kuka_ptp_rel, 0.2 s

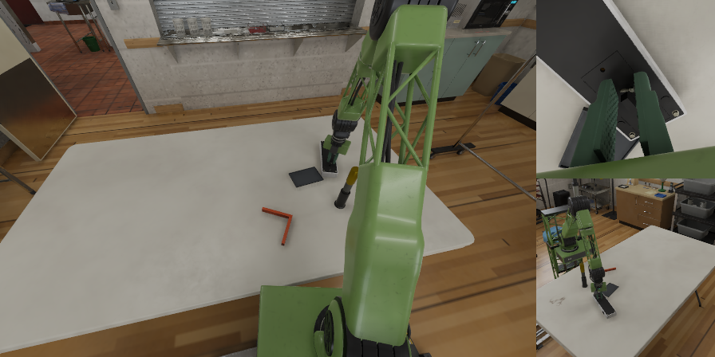R joints 8 43 114 0 24 20, 783 -99 37, 0 0 -100, -48 -88 0, 18. Torso joints 587. Base. Head 2 48. Camera 19 197 747, 67 2 -74, 3 -100 0

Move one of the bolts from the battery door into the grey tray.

PTP_REL {A1 0.01, A2 0.24, A3 0.15, A4 0.01, A5 -0.41, A6 -0.02}
